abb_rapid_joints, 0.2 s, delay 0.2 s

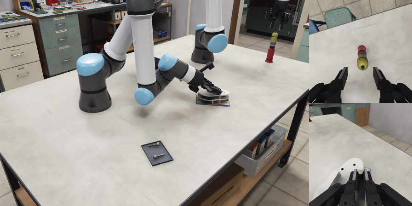R joints 20 35 141 230 62 160, 448 -19 75, 51 68 -52, 81 -59 2, 13. L joints -60 -9 115 107 90 -165, 379 708 229, 0 0 -100, 96 -26 0, 56. Camera 1019 -997 628, -61 62 -50, 71 70 0
T_ROB_R: MoveAbsJ [19.6,34.7,141.4,229.5,61.8,159.8], vmax, fine, tool0;
T_ROB_R: g_MoveTo 13.3;
T_ROB_L: MoveAbsJ [-60.3,-8.5,115.5,107.0,89.8,-165.5], vmax, fine, tool0;
T_ROB_L: g_MoveTo 56.1;

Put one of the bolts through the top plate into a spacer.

T_ROB_R: MoveAbsJ [19.6,34.8,141.3,229.7,61.8,159.8], vmax, fine, tool0;
T_ROB_R: g_MoveTo 27.5;
